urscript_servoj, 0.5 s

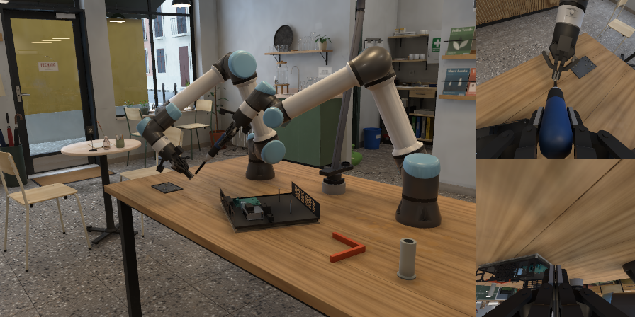R joints -21 19 104 85 72 23, 516 -374 113, -42 50 -75, -77 -64 0, 2. L joints 53 23 95 159 92 15, 410 -252 258, 43 -51 -75, -64 -75 14, 32. Camera 1423 1109 567, -61 -76 -22, -78 63 -3
servoj([-0.3736, 0.3262, 1.8122, 1.4860, 1.2513, 0.3942]) # right
rq_move(250) # right
servoj([0.9249, 0.4031, 1.6503, 2.7733, 1.6088, 0.2590]) # left
rq_move(158) # left

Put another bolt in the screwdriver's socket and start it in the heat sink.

rq_move(255) # right
servoj([0.9218, 0.4236, 1.6361, 2.7834, 1.6070, 0.2566]) # left
rq_move(255) # left
